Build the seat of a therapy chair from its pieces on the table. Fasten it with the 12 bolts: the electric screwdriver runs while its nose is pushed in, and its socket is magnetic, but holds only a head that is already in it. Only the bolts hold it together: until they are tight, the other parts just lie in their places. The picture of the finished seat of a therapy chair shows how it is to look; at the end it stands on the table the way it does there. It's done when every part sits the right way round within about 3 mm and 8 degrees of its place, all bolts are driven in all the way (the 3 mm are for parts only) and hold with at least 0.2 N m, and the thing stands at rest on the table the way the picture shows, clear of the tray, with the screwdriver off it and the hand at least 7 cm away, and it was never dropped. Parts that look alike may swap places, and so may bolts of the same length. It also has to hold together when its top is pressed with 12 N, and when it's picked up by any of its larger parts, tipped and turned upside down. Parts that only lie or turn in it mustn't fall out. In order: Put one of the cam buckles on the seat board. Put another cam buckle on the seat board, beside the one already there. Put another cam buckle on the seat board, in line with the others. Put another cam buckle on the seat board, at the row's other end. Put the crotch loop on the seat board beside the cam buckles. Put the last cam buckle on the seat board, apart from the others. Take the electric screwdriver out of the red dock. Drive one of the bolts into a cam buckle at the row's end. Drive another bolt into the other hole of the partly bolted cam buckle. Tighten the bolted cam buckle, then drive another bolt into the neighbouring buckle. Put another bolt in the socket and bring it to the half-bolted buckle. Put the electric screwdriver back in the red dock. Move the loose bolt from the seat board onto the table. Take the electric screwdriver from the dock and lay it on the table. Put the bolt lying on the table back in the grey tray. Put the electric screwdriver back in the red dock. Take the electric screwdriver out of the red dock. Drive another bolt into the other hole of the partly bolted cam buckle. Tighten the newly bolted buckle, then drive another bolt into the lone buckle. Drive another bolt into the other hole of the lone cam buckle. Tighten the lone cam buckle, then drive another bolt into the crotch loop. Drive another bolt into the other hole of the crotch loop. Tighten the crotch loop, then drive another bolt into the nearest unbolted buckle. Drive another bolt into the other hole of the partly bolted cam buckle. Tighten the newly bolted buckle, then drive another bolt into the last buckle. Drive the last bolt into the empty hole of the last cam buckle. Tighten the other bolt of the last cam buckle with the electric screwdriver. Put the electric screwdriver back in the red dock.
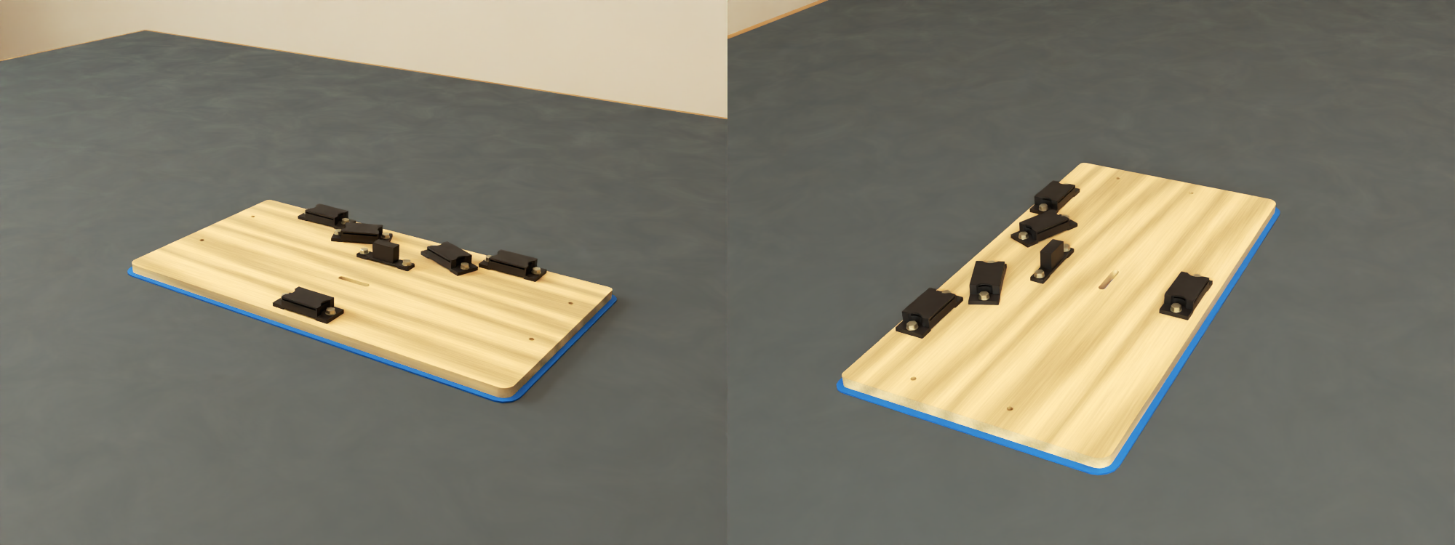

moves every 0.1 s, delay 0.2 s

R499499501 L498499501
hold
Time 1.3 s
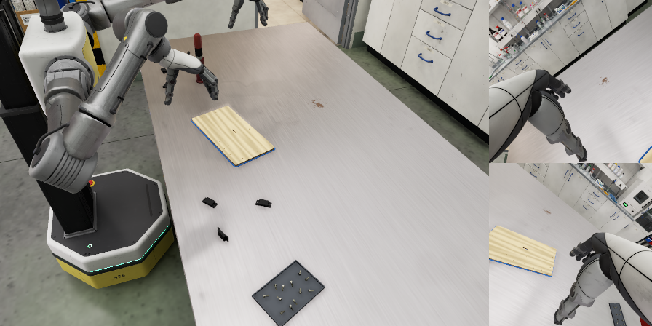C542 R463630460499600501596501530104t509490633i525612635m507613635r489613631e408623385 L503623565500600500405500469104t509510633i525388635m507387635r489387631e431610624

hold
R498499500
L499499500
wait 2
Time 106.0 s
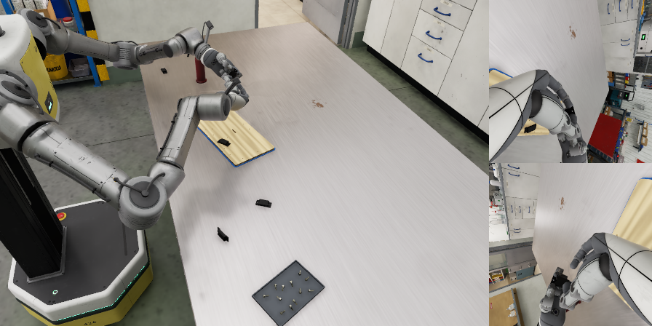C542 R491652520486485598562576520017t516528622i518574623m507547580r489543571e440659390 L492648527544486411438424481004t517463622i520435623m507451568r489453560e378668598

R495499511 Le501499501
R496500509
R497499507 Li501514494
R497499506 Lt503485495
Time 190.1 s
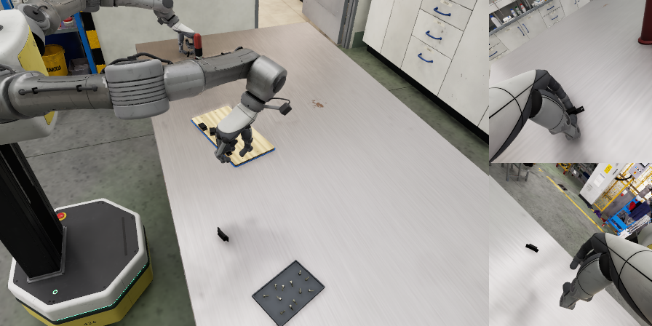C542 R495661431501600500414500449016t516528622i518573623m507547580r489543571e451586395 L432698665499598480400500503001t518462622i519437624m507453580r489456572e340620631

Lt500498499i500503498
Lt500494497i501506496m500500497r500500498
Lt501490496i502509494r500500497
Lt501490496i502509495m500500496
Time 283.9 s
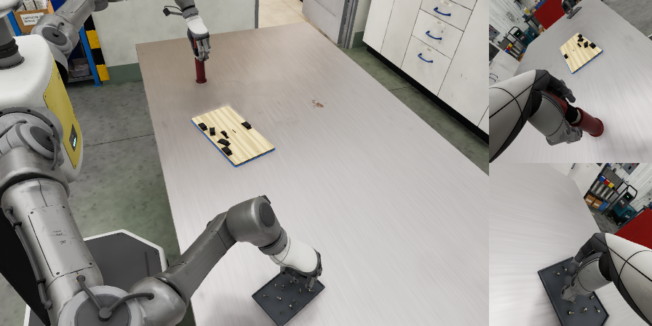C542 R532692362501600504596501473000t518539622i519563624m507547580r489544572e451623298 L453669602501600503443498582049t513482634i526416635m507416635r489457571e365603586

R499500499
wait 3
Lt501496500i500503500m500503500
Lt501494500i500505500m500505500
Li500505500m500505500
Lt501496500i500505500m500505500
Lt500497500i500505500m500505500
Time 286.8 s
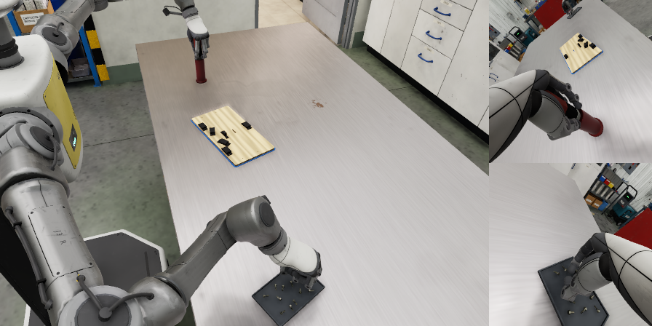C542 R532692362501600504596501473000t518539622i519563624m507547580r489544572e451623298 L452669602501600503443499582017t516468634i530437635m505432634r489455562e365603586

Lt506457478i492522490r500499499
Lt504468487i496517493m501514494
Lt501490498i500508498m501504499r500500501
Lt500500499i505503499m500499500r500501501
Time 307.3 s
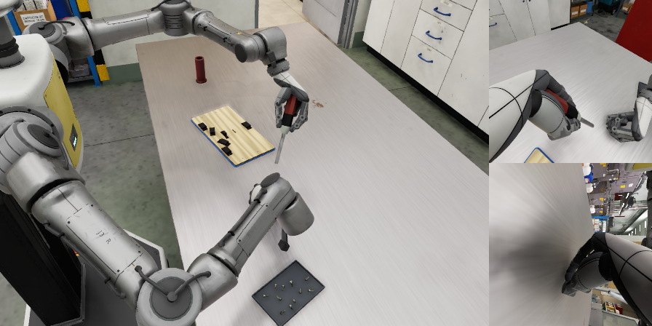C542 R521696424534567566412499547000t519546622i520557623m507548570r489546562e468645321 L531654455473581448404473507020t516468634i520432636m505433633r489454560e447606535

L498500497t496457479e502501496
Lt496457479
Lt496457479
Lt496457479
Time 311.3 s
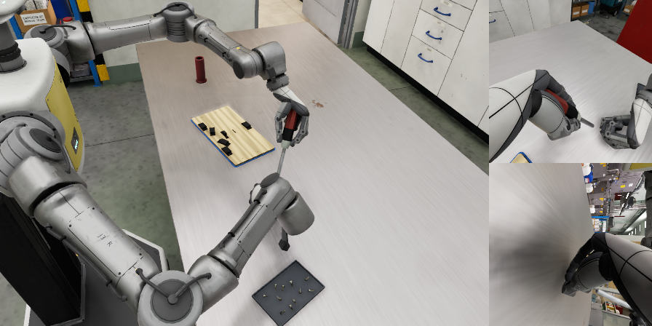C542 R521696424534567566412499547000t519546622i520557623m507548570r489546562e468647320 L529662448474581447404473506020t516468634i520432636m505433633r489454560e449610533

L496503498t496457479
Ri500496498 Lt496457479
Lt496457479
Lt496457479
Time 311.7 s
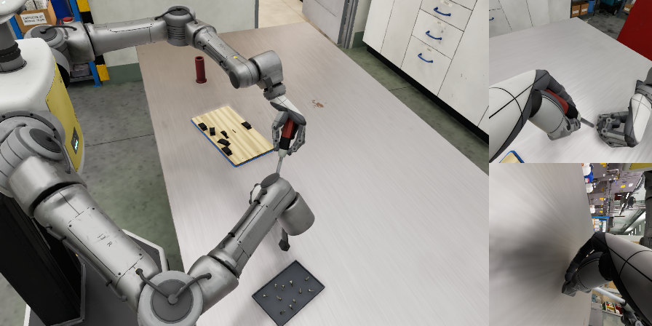C542 R521697424534567566412499547000t519546622i520557623m507548570r489546562e468647320 L528665445474581447404473506020t516468634i520432636m505433633r489454560e449611533

Lt496457479
Lt496457479
Lt496457479
Lt496457479
Lt496457479
Lt496457479
Lt496457479
Lt496457479
Lt496457479
Lt496457479
Lt496457479
Lt496457479
Lt496457479
Lt496457478
Lt496457478
Lt496457479
Lt496457479
Lt496457479
Lt496457479
L498502498t496457478
L497507494t496457478
L497510493t496457479
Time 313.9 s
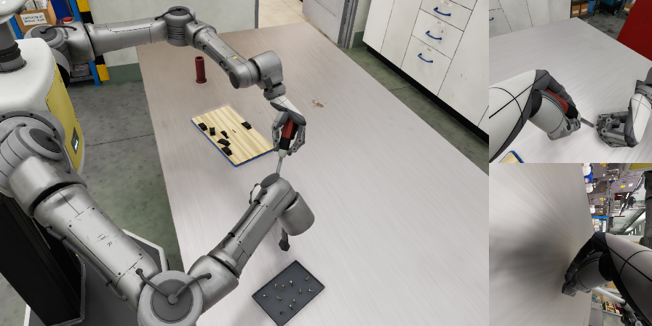C542 R521697424534567566412499547000t519546622i520557623m507548570r489546562e468647320 L528665445474581447404473506020t516468634i520432636m505433633r489454560e449611533

L497509493t496457479
L497506495t496457479
L497503497t496457478
L497502498t496457478
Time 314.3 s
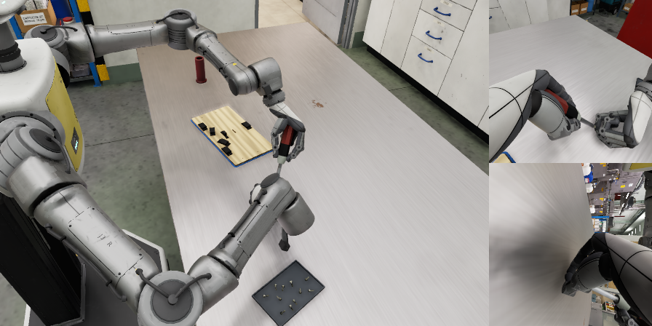C542 R521697424534567566412499547000t519546622i520557623m507548570r489546562e468647320 L527669442474581447404473506020t516468634i520432636m505433633r489454560e450614531

L497502498t496457479
L497503497t496457479
L497503497t496457479
L497502498t496457479
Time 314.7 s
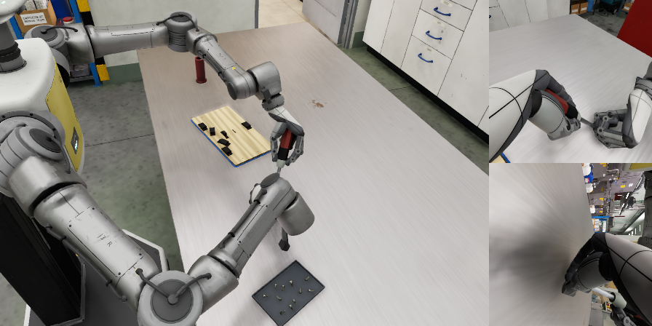C542 R521697424534567566412499547000t519546622i520557623m507548570r489546562e468647320 L527671441474581447404473506020t516468634i520432636m505433633r489454560e450615531

L497501498t496457479
L497502498t496457479
L497502498t496457479
L497502498t496457479
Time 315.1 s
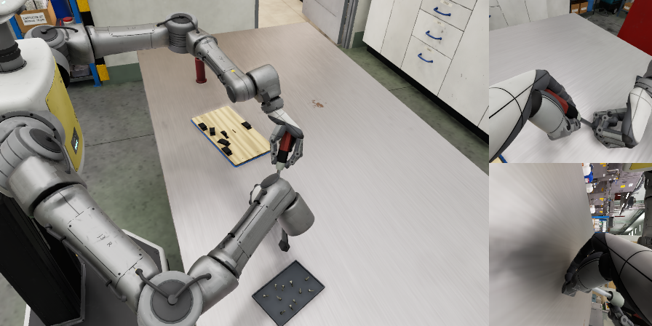C542 R521697424534567566412499547000t519546622i519557623m507548570r489546562e468647320 L526672440474581447404473506020t516468634i520432636m505433633r489454560e450616530

L497503497t496457479
Lt496457479
Lt496457479
Rt501505498 L498500500t496457479
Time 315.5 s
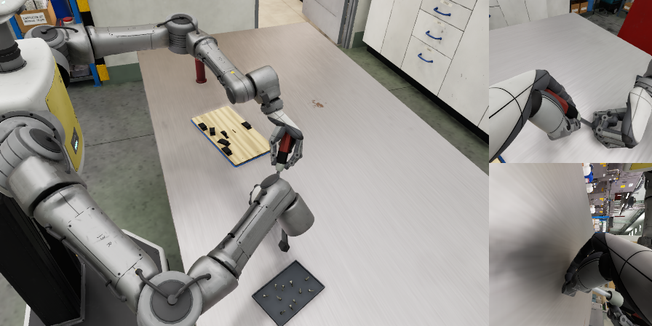C542 R521697424534567566412499547000t519546622i519557623m507548570r489546562e468647320 L526673439474581447404473506019t516468634i520432636m505433633r489454560e450616530

L498499501t496457479
L498498502t496457479e501497499
R499496502 L499497502t496457479
Rt500503499 L499496501t496457479
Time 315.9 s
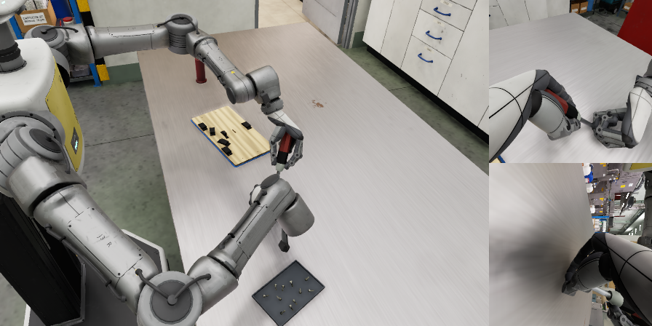C542 R521697424534567566412499547000t519547622i520557623m507548570r489546562e468647320 L526673440474581447404473506019t516468634i520432636m505433633r489454560e450615530

L500495502t496457479
L500495504t496457479
L500492505t496457479
L502486509t496457478
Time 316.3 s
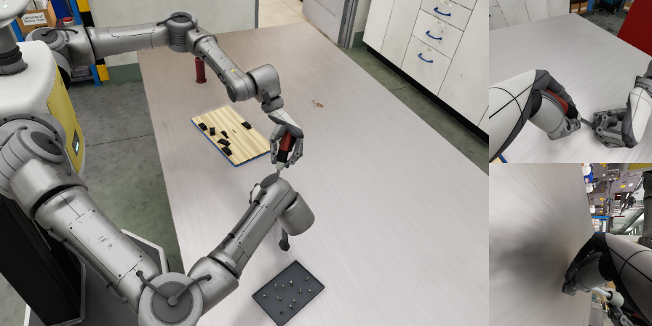C542 R521696424534567566412499547000t519547622i520557623m507548570r489546562e468647320 L527672440474580447404473506020t516468634i520432636m505433634r489454560e450614531

L504480513t496457478
Rt501504498 L505475516t496457478
L505473518t496457479
R499499501 L505476516t496457479
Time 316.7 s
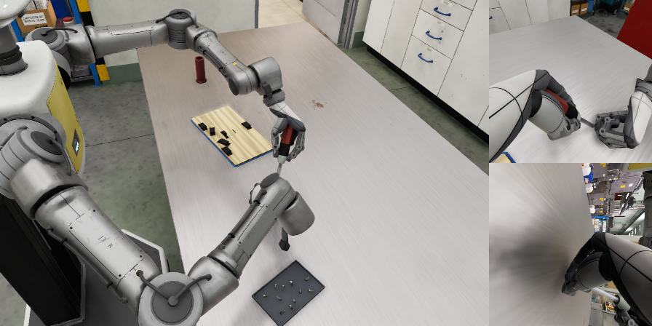C542 R521696424534567566412499547000t519546622i520557623m507548570r489546562e468647320 L528666444474580447404473506020t516468634i520432636m505433634r489454560e449611533

L504482512t496457479
L501489507t496457479
Lt496457479
Lt496457478
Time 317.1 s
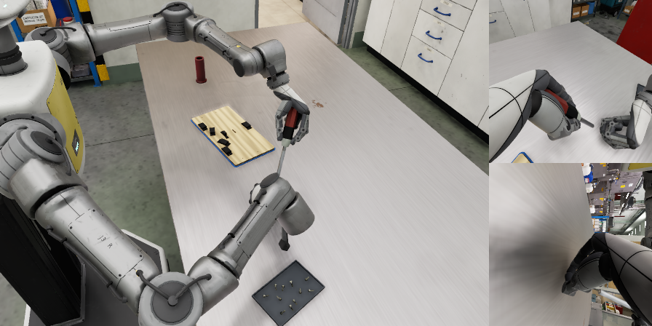C542 R521696425534567566412499547000t519546622i520557623m507548570r489546562e468648320 L531657450474581447404473506020t516468634i520432636m505433634r489454560e448607534

Lt496457478
Lt496457479
Lt496457479
Lt496457479
Lt496457478
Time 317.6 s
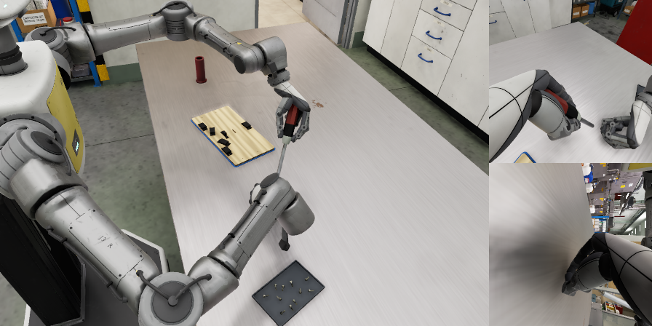C542 R521696425534567566412499547000t519546622i520557623m507548570r489546562e468648320 L531657451474581447404473506020t516468634i520432636m505433634r489454560e448607534

Lt496457478
Lt496457479
Lt496457479
Lt496457479
Lt496457478
Lt496457478
Lt496457478
Lt496457479
Lt496457479
Lt496457479
Lt496457478
Lt496457478
Lt496457479
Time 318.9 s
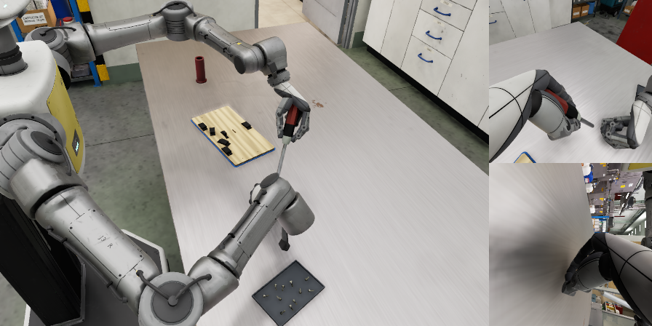C542 R521696425534567566412499547000t519546622i520557623m507548570r489546562e468648320 L531657451474581447404473506020t516468634i520432636m505433634r489454560e448607534

Lt496457479
Lt496457479
Lt496457478
Lt496457478
Lt496457478
Lt496457479
Lt496457479m500517491
Lt496457479
Lt496457479
Lt496457479m500517492
Lt496457479
Lt496457479
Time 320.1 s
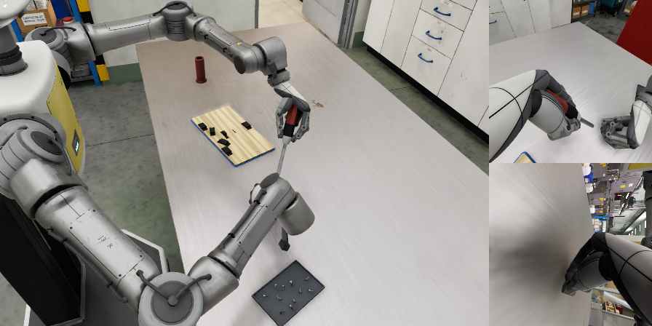C542 R521696424534567566412499547000t519546622i520557623m507548570r489546562e468648320 L531657451474581447404473506019t516468634i520432636m505433633r489454560e448607534

Lt496457479m501516492
Lt496457479
Lt496457479
Lt496457479
Lt496457479
Lt496457479
Lt496457479
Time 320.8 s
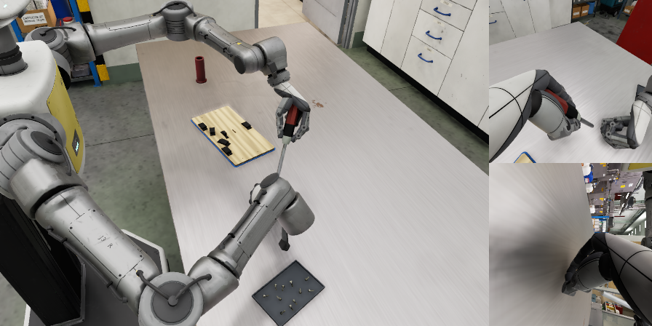C542 R521696424534567566412499547000t519546622i520557623m507548570r489546562e468648320 L531657451474581447404473506019t516468634i520432636m505433633r489454560e448607534

Lt496457479
Lt496457479
Lt496457479
Lt496457479
Lt496457479
Lt496457479
Lt496457479
Lt496457479
Lt496457479
Lt496457479
Lt496457479
Lt496457479
Lt496457479
Lt496457479
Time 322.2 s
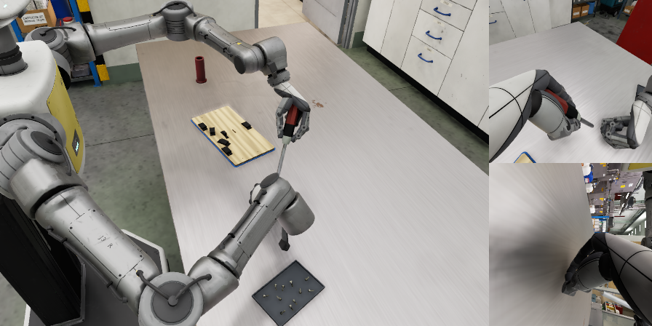C542 R521696424534567566412499547000t519546622i520557623m507548570r489546562e468648320 L531657451474581447404473506019t516468634i520432636m505433633r489454560e448607534

Lt496457479
Lt496457479
Lt496457479
Lt496457479
Lt496457479
Lt496457479
Lt496457479
Lt496457479
Lt496457479
Lt496457479
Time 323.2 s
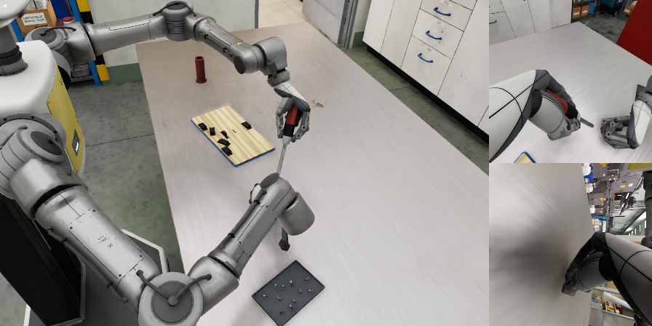C542 R521696424534567566412499547000t519546622i520557623m507548570r489546562e468648320 L531657451474581447404473506019t516468634i520432636m505433633r489454560e448607534

Lt496457479
Lt496457479
Lt496457479
Lt496457479
Lt496457479
Lt496457479
Lt496457479
Lt496457479
Lt496457479
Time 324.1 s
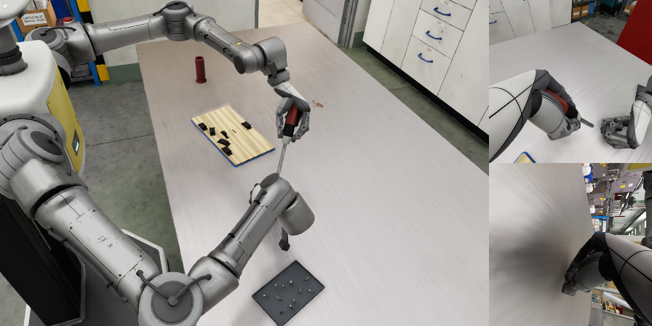C542 R521696424534567566412499547000t519546622i520557623m507548570r489546562e468648320 L531657451474581447404473506019t516468634i520432636m505433633r489454560e448607534

Lt496457479
Lt496457479
Lt496457479
Lt496457479
Lt496457479
Lt496457479
Lt496457479
Lt496457479
Lt496457479
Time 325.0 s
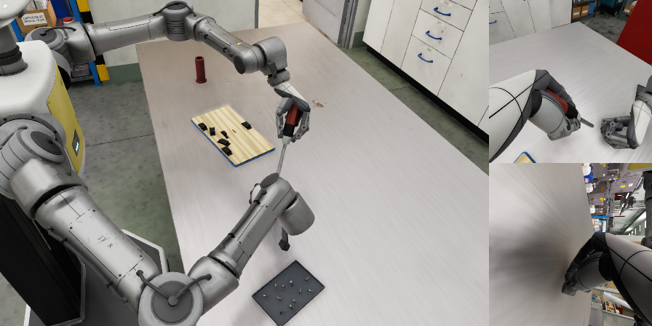C542 R521696424534567566412499547000t519546622i520557623m507548570r489546562e468648320 L531657451474581447404473506019t516468634i520432636m505433633r489454560e448607534

Lt496457479
Lt496457479
Lt496457479
Lt496457479
Lt496457479
Lt496457479
Lt496457479
Lt496457479
Lt496457479
Lt496457479
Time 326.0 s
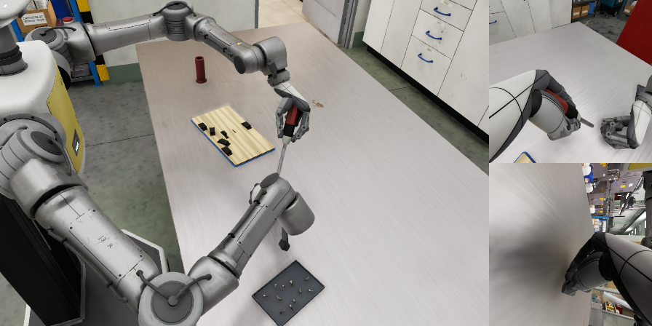C542 R521696424534567566412499547000t519546622i520557623m507548570r489546562e468648320 L531657451474581447404473506019t516468634i520432636m505433633r489454560e448607534

Lt496457479
Lt496457479
Lt496457479
R499496499499500500500 L495497504501500499500t496457479
R500492498498500500500 L490494509503501499500t496457479
R502483491494500503500t500503499i500497499m500500501r500500501 L481489518505504498500t496457479
R506475481488500506500t500498500i500501500m500500502r500499505 L473486526506505497500t496457479
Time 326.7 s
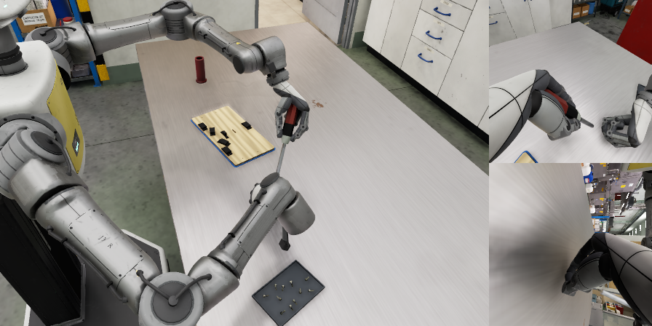C542 R522695424534568565412499547000t519546622i520557623m507548570r489546562e468646320 L529656452474582449404474506019t516468634i520432636m505433633r489454560e447606536

R509472473482498508500t499494500i499505500m500499508r500499506 L467484530507506496500t496457479
R510474468479496510500t499493500i499506500m500499506r500499506 L463485530509507496500t496457479
R510478466478492509500t499494500r500499505 L463486531509508496500t496457479e475482527
R507484467478487508500m500500502e522475526 L466488533509508496500t496457479
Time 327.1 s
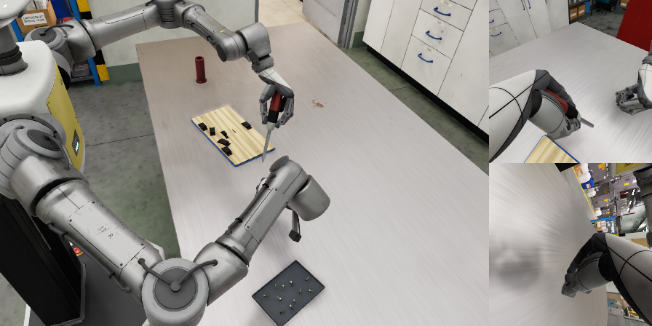C542 R525685412523585548410500544000t518542622i519561623m507547576r489544568e473634322 L516651465476588460403479512019t516468634i520432636m505433633r489454560e437600549

R506487467478483507500m499500502 L471491538510508495500t496457479
R505490467478480506500m499500502 L476495542511509494500t496457479
R504497467479478504500m500500502e519483529 L477499543511510494500t496457479
R504501465480477502500m500500502e515475524 L475501542510509493500t496457479
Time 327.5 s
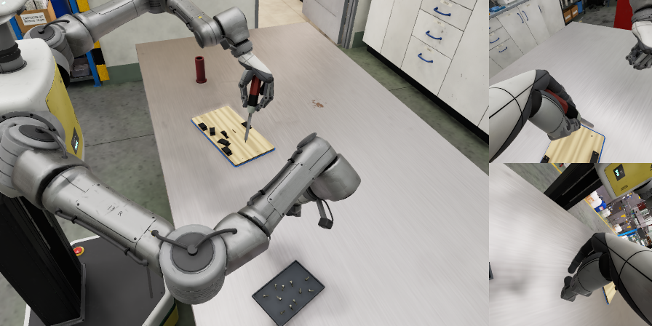C542 R527681396506597523402501521000t518539622i519563623m507547578r489544571e481625331 L504648481480595477403485520019t516468634i520432636m505433633r489454560e425594561

R502505462483476500500e510474517 L469504539509508494500t496457479
R498510461486475499500i500499500m500501501e506476510 L462505533507507495500t496457479
R496517460491474499500e502481503 L457508527506506495500t496457479
R497521461495475499500e498491496 L454507522505505496500t496457479
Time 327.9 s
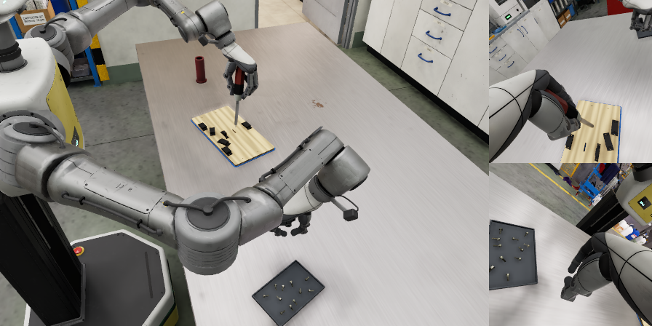C542 R528684380501600500401501485000t518539622i519563623m507546580r489544571e485614336 L491650499488599492405491530019t516468634i520432636m505433633r489454560e408592572

R498518468498480500500 L454507518505504497500t496457479
R497514476499486500500 L455510517504504498500t496457479
R498508486499492500500 L464511514503503498500t496457479
L476513509502502499500t496457479
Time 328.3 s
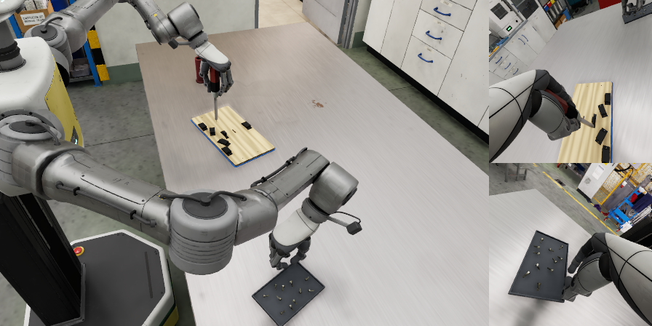C542 R527691366502600497410500457000t518539622i519563623m507547580r489544571e483612333 L472654508494600500407495536019t516468634i520432636m505433633r489454560e389592580

L488513505501501500500t496457479
L496510501t496457479
L499505499t496457479
Lt496457479
